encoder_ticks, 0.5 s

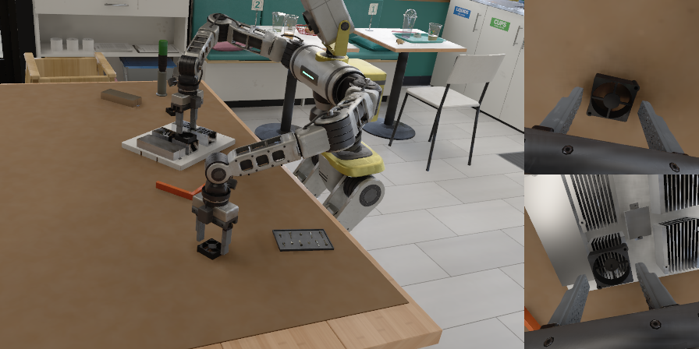R joints 104 44 -112 104 -83 75 -68, 438 -191 104, -1 1 -100, -81 -58 0, 60. L joints 92 49 -115 67 -79 69 -134, 524 379 27, 0 0 -100, -50 87 0, 71. Torso joints 344. Base. Camera 938 1499 818, -38 -81 -44, -92 38 11
3227,2552,770,3235,1105,2902,1269,60,3093,2603,740,2811,1148,2834,519,71,344,0,0,2048

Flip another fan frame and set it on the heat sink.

3230,2552,773,3235,1109,2907,1268,60,3075,2597,741,2800,1146,2819,516,74,344,0,0,2048
